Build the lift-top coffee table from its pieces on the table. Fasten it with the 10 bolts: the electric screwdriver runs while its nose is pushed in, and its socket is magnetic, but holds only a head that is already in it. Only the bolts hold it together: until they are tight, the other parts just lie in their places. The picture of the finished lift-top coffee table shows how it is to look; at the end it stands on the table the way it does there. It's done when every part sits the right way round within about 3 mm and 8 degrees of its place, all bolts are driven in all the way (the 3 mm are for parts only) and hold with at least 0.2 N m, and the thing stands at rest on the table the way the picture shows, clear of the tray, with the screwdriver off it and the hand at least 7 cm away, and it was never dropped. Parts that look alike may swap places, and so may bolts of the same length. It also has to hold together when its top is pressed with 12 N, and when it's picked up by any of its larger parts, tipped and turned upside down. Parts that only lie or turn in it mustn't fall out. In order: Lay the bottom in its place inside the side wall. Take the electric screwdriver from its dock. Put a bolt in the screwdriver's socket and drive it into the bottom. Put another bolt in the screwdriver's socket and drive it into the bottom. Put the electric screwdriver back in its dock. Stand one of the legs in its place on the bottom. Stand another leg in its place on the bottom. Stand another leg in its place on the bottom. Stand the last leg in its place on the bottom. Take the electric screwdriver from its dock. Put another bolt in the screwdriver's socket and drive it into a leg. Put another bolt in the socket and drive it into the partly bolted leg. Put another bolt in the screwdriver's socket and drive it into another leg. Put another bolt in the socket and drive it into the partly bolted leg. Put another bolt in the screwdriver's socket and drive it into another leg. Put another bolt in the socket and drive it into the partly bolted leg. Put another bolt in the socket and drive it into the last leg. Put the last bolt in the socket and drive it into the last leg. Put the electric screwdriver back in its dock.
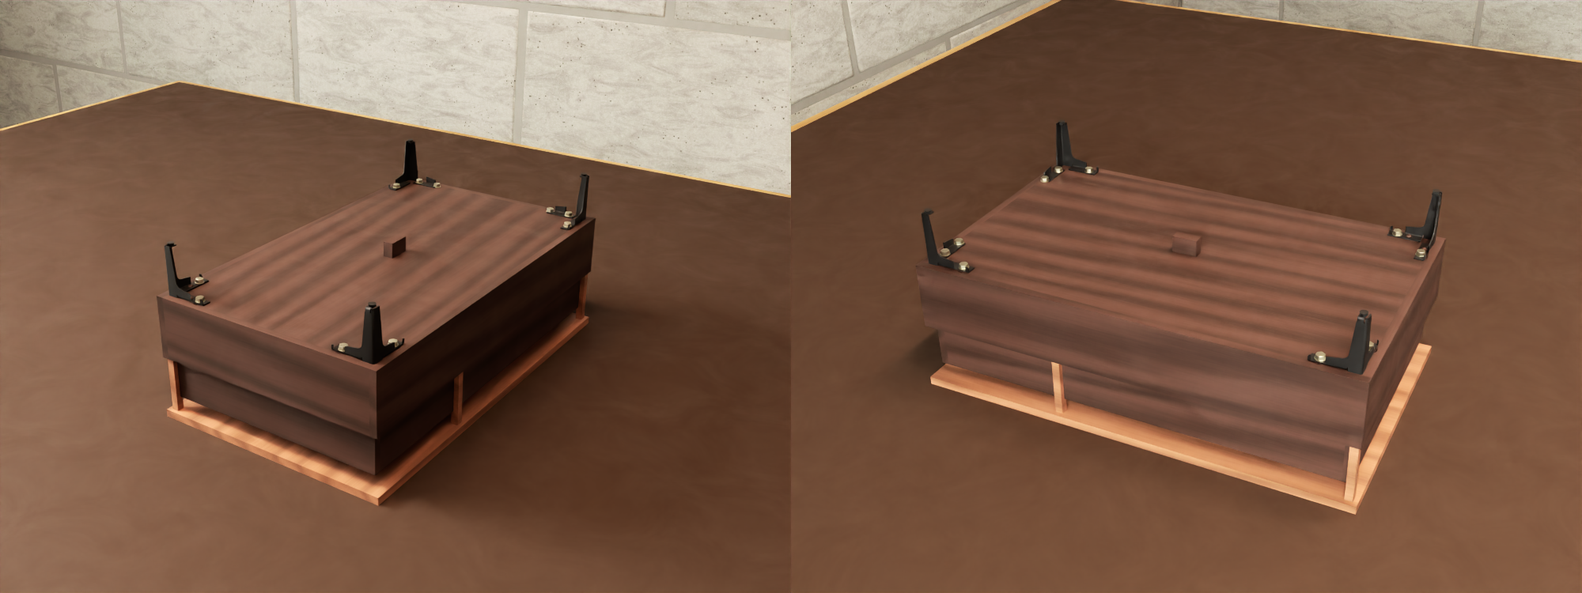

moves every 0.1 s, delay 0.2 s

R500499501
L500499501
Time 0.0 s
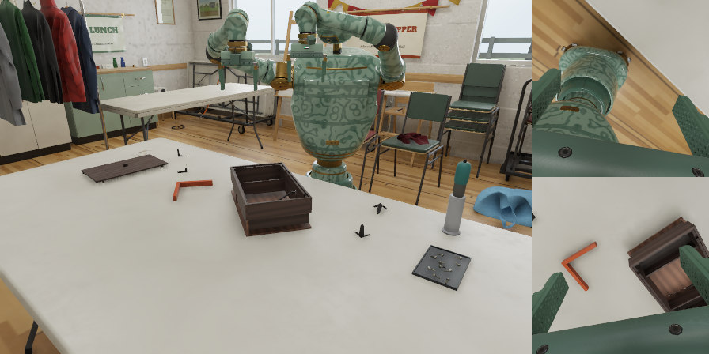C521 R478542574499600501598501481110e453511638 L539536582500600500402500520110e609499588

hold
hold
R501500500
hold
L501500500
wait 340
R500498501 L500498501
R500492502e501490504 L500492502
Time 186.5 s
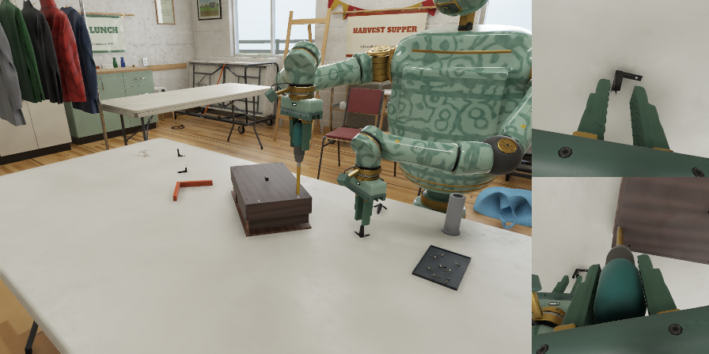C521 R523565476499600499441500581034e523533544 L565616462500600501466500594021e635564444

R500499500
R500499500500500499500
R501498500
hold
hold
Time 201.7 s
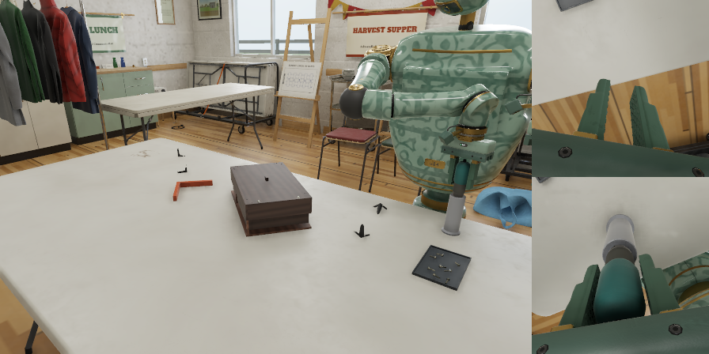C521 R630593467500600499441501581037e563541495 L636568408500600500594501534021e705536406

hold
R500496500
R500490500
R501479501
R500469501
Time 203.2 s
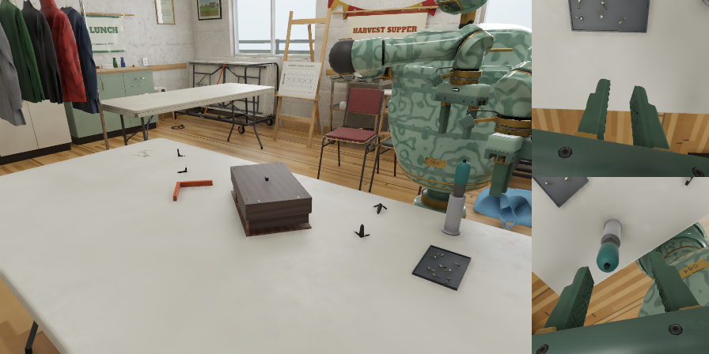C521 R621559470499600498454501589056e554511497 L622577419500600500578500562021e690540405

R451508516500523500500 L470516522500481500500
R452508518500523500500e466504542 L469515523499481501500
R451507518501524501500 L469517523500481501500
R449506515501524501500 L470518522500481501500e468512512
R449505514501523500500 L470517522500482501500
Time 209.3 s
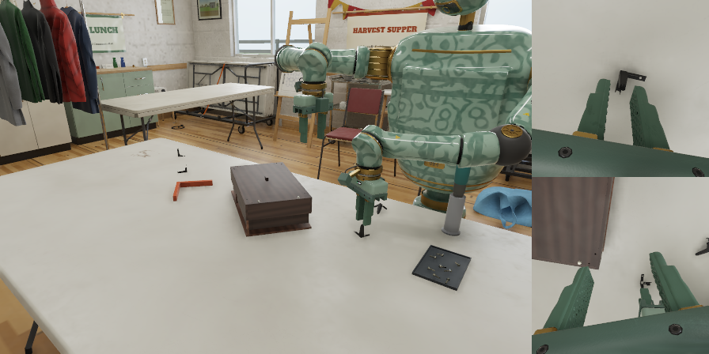C521 R534568497499600500581500559056e521516569 L565615461500600500466500594021e634556438

L501510501
L500509500
L500506501
L500503501
hold
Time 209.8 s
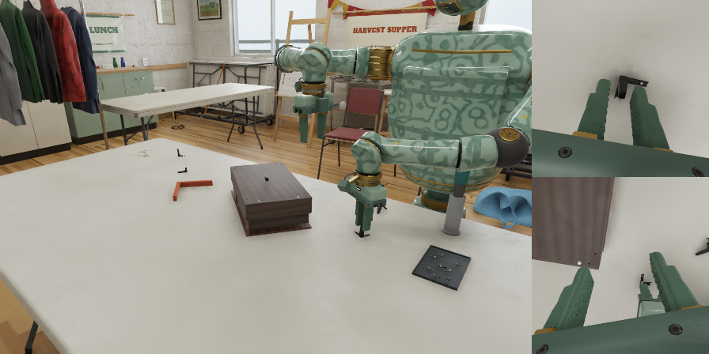C521 R534568497499600500581500559056e521516569 L566620461500600500466500594021e634558440

L501500500
L501500500500500500478
hold
hold
hold
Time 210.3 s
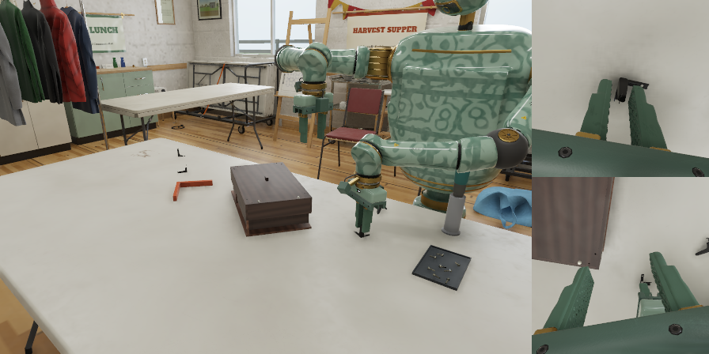C521 R534568497499600500581500559056e521516569 L566621461500600500466500594018e634559440

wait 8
L500499500
L500496500
L500490499
L501483496
L503479488500501500500
L506480476
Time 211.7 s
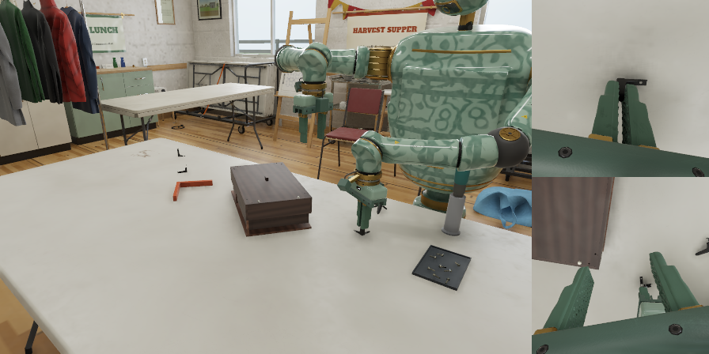C521 R534568497499600500581500559056e521516569 L565619461500600500466500594006e634558439

L509481465500502500500
L511483458501503500500
L512484454
L512483451500502499500
L513482450499503500500
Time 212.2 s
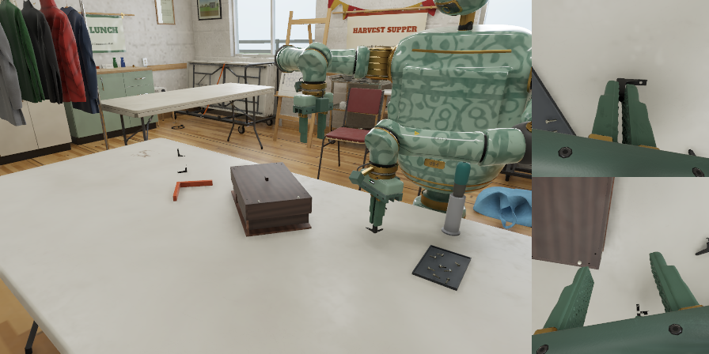C521 R534568497499600500581500559056e521516569 L569608444500600500470500595006e639553430

L514483451499503500500
L514485453500502500500
L513484454500502500500
L512482453499502500500
L511481453499502500500
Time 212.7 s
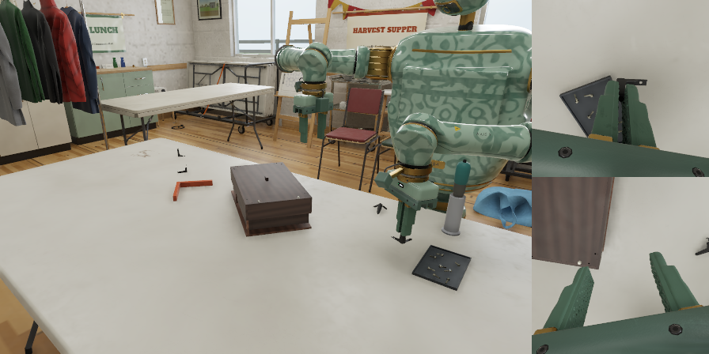C521 R534568497499600500581500559056e521516569 L576599417500600501474499597006e647547420

L511481454500502500500
L511482455500502500500
L509486462499502500500
L505491474499502500500
L503495486
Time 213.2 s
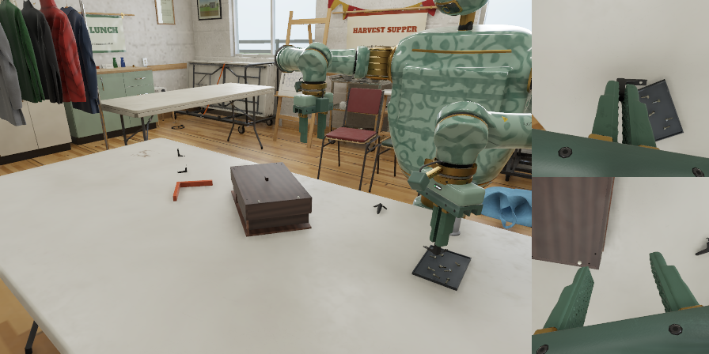C521 R534568497499600500581500559056e521516569 L581589391500600501478499598006e649539416

L501498495
hold
hold
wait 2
B500499500
B500495500
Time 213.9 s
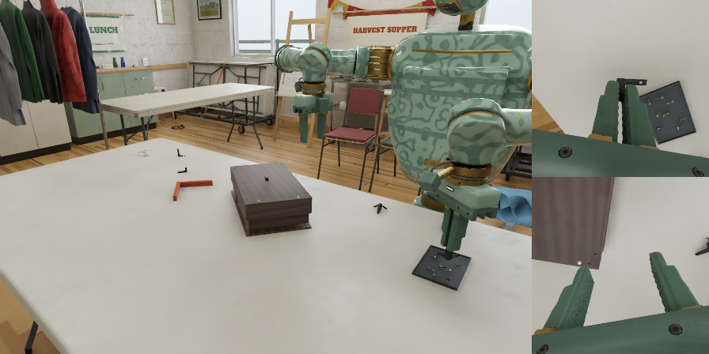C521 R534568497499600500581500559056e521516569 L582588386500600500480500598006e648536416

B500490500
B500483500
B500477500
B501471500
B501465500
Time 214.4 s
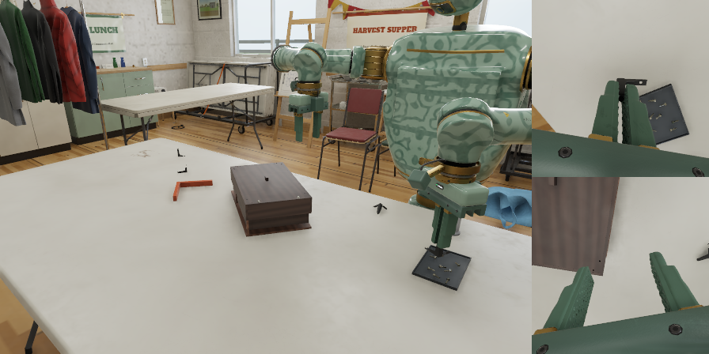C521 R530568501499600500581500559056e518516572 L578588390500600500480500598006e644536419

B500460500
B500456500
B501452500
B501448501
B501445501
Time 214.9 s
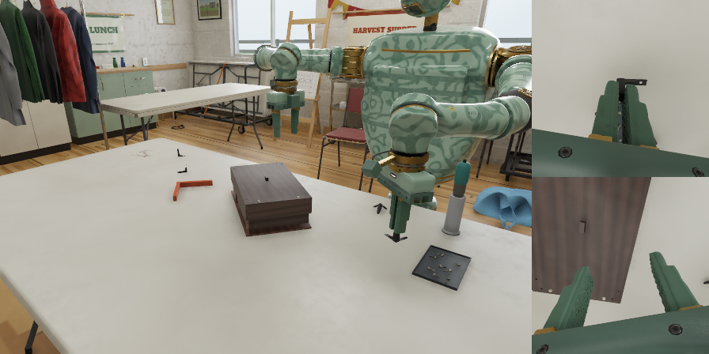C521 R514568515499600500581501559056e503516585 L562588404500600500480500598006e629536432

R500500501 B501442500
B501440500
B500439500
B500439500
B501440500
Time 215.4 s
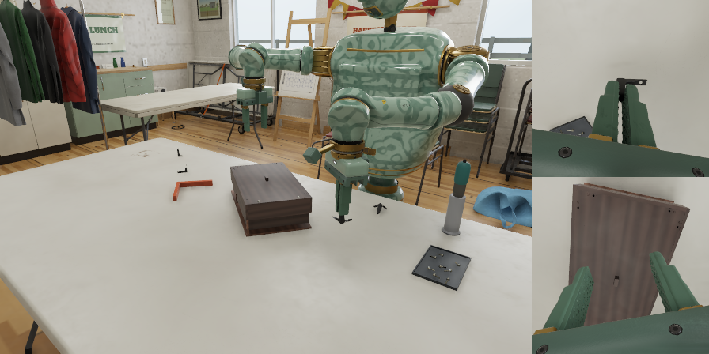C521 R490568535499600500581500559056e479516605 L538588424500600500480500598006e606536452

B501440500
B501442500
B501444500
B501447500
B500451501
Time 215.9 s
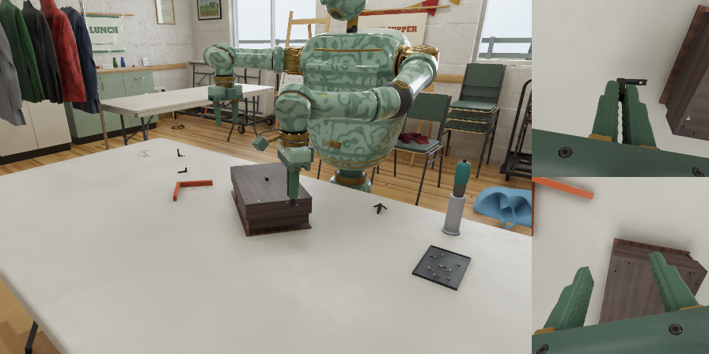C521 R466569557499600500581500559056e455516626 L513588446500600500480500598006e582536474

B500454501
B501459500
B501464500
B500470500
B500476500
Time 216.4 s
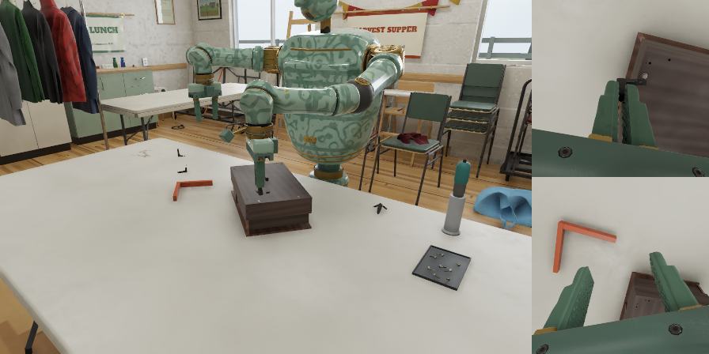C521 R447569573499600500580500559056e435516643 L494588462500600500480500598006e562536491

B500481500
B500487500
hold
hold
hold
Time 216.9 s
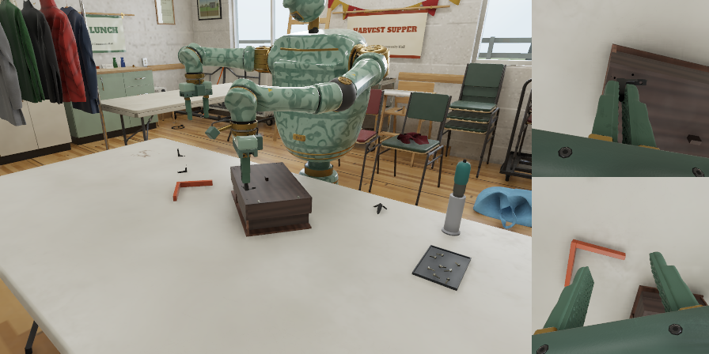C521 R439569580499600500580500559056e425516652 L487588469500600500479500598006e553536499

hold
hold
hold
hold
hold
